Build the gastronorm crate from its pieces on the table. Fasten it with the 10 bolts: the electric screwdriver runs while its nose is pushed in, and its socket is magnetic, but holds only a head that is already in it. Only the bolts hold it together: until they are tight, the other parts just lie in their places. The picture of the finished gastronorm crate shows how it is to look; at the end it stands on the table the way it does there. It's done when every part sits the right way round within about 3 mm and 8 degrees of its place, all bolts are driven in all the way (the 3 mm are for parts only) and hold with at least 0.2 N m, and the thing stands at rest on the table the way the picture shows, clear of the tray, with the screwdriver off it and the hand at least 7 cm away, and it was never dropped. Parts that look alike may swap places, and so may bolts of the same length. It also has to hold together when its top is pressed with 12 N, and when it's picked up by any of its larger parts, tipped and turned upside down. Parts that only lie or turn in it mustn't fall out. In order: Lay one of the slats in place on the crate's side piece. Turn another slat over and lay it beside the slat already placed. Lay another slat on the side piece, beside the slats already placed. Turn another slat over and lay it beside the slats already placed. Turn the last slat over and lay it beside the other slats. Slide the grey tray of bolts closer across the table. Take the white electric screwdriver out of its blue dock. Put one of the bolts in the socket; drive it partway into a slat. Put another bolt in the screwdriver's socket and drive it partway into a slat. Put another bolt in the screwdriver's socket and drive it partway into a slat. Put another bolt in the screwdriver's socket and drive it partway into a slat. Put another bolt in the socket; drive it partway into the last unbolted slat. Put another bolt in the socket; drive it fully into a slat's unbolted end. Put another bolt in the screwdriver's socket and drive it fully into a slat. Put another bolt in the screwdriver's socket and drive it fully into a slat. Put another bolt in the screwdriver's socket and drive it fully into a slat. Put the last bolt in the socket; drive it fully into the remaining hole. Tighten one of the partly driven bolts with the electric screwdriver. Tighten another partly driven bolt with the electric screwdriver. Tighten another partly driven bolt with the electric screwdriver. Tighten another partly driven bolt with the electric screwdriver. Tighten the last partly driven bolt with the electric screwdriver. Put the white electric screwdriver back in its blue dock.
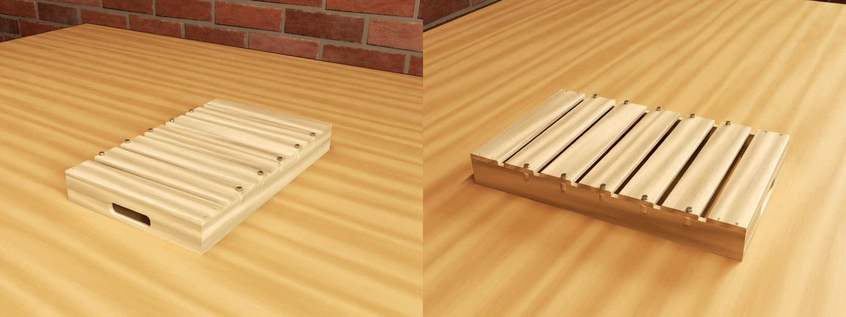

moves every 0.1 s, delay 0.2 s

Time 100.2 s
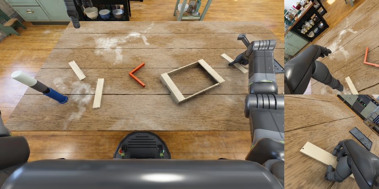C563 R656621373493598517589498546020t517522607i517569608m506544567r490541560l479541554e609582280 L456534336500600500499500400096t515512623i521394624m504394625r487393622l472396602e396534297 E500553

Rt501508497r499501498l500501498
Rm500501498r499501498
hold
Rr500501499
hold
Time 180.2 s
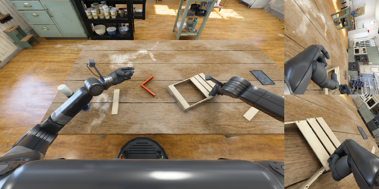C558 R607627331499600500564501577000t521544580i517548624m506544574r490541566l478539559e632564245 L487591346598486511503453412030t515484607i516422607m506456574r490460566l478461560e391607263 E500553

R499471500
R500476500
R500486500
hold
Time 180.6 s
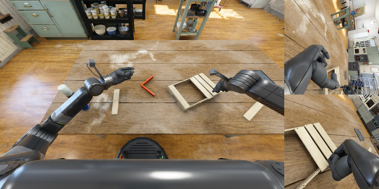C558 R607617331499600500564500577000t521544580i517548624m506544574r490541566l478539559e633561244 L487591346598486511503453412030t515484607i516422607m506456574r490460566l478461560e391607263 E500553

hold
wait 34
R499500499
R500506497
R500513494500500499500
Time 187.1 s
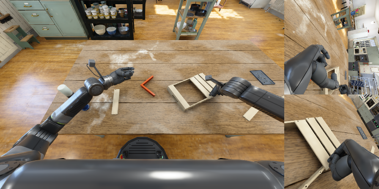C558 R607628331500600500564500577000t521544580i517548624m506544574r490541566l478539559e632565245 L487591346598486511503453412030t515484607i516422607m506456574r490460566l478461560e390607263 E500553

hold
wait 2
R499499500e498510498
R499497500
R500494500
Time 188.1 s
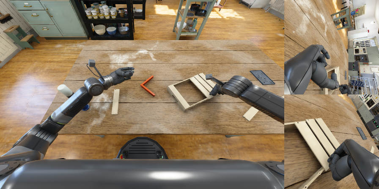C558 R607624331500600500564500577000t521544580i517548624m506544574r490541566l478539559e632565244 L487591346598486511503453412030t515484607i516422607m506456574r490460566l478461560e390607263 E500553

R498485500
hold
hold
hold
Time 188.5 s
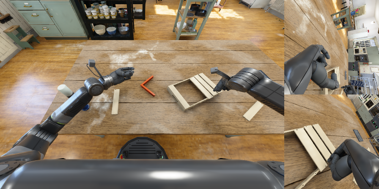C558 R607616331500600500564500577000t521544580i517548624m506544574r490541566l478539559e633563244 L487591346598486511503453412030t515484607i516422607m506456574r490460566l478461560e391607263 E500553

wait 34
R500502499
R500509497
R501516495499500500500
R501522494
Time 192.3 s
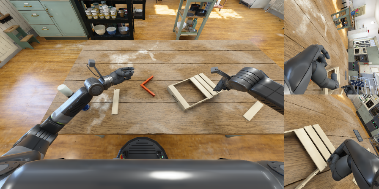C558 R607617331500600500564500577000t521544580i517548624m506544574r490541566l478539559e633564243 L487591346598486511503453412030t515484607i516422607m506456574r490460566l478461560e390607263 E500553

R501522495
R500519496
R499512499
R499506500
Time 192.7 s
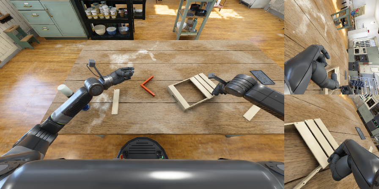C558 R608626329500600499564501577000t521544580i517548624m506544574r490541566l478539559e633565243 L487591346598486511503453412030t515484607i516422607m506456574r490460566l478461560e390607263 E500553

R499503500
hold
hold
hold
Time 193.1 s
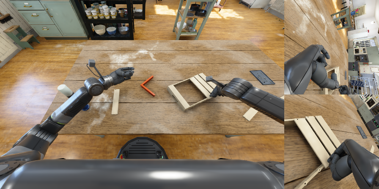C558 R608628329500600500564501577000t521544580i517547624m506544574r490541566l478539559e632566243 L487591346598486511503453412030t515484607i516422607m506456574r490460566l478461560e391607263 E500553

hold
R499500499
hold
hold
hold
R499499499
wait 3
R499500501
R499499503
R498499504
R498499504
R498499504
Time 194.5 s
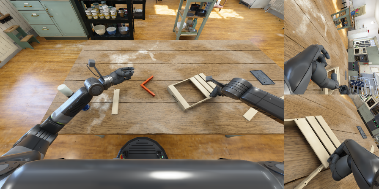C558 R608628329500600499564501577000t521544580i517547624m506544574r490541566l478539559e632567243 L487591346598486511503453412030t515484607i516422607m506456574r490460566l478461560e391607263 E500553

R499499503i500501500
R499499502
Ri500501500
hold
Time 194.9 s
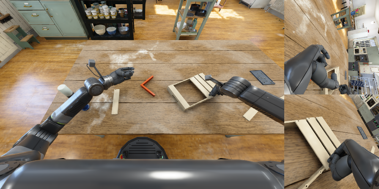C558 R607628330500600499564501577000t521544580i517547624m506544574r490541566l478539559e632568244 L487591346598486511503453412030t515484607i516422607m506456574r490460566l478461560e391607263 E500553

hold
hold
Re498509497
R499498500
R499497499i500498500
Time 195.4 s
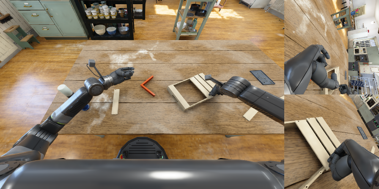C558 R607628331500600499564501577000t521544580i517548624m506544574r490541566l478539559e631569244 L487591346598486511503453412030t515484607i516422607m506456574r490460566l478461560e391607263 E500553

R499489500
R499478500
R500471500i500501500
R500472500
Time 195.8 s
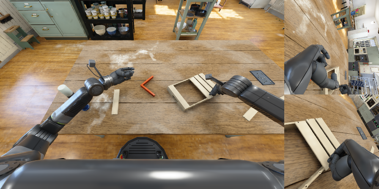C558 R607625331500600499564501577000t521544580i517546624m506544574r490541566l478539559e631569244 L487592347598486511503453412030t515484607i516422607m506456574r490460566l478461560e390607263 E500553

R500480499
Ri500499500
R499497500
R499499500i500499500
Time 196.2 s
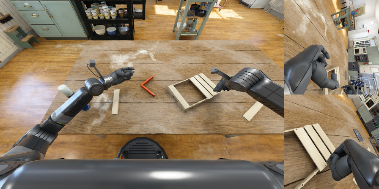C558 R607617331500600499564501577000t521544580i517548624m506544574r490541566l478539559e632566243 L487592347598486511503453412030t515484607i516422607m506456574r490460566l478461560e391607263 E500553

Ri500501500
hold
hold
hold
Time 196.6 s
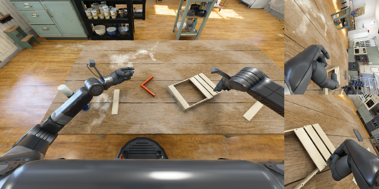C558 R607617331500600499564501577000t521544580i518546624m506544574r490541566l478539559e632566244 L487592347598486511503453412030t515484607i516422607m506456574r490460566l478461560e390607263 E500553

hold
Ri500502501
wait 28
R498499503
R496500507
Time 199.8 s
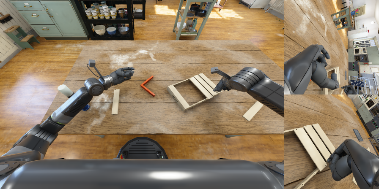C558 R607617331500600499564501577000t521544580i518548625m506544574r490541566l478539559e632566244 L487592347598486511503453412030t515484607i516422607m506456574r490460566l478461560e390607263 E500553

R491501516501499501500
R488503525
R484505534501499500500
R481505541
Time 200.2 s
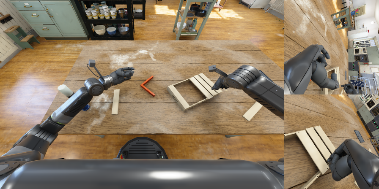C558 R604617337499600500563501577000t521544580i518548625m506544574r490541566l478539559e629573249 L487592347598486511503453412030t515484607i516422607m506456574r490460566l478461560e390607263 E500553

R479505544500500500500
R479506545
R480508541500501500500
R483509536501501499500
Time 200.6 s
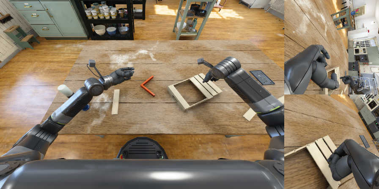C558 R597620354498600499563502578000t521544580i518548625m506544574r490541566l478539559e618586266 L487592347598486511503453412030t515484607i516422607m506456574r490460566l478461560e391607263 E500553

R488511527
R492512517501501499500e488504514
R496512508
R499510502
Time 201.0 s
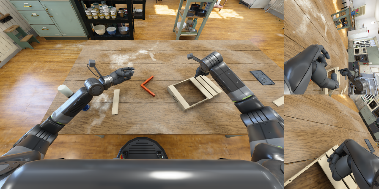C558 R592624367499600499564501577000t521544580i518548625m506544574r490541566l478539559e610588277 L488590347598486511503453412030t515484607i516422607m506456574r490460566l478461560e392605262 E500553

R500507500
R499504499
hold
hold
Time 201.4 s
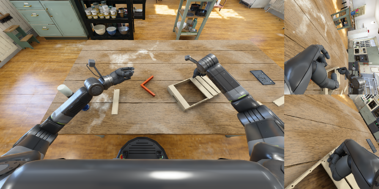C558 R592627368499600500564501577000t521544580i518548625m506544574r490541566l478539559e610589277 L488590347598486511503453412030t515484607i516422607m506456574r490460566l478461560e392605262 E500553

Ri499500500
hold
hold
hold
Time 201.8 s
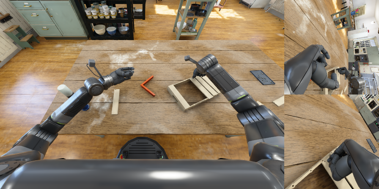C558 R592627368499600500564501577000t521544580i517548625m506544574r490541566l478539559e610589277 L488590347598486511503453412030t515484607i516422607m506456574r490460566l478461560e392605263 E500553

R500499499
hold
hold
hold
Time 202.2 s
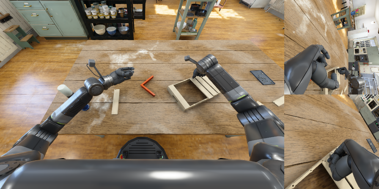C558 R592627368499600500564501577000t521544580i517548625m506544574r490541566l478539559e610589277 L488590347598486511503453412030t515484607i516422607m506456574r490460566l478461560e392605263 E500553

hold
R499499499
hold
R498499500
R498499501
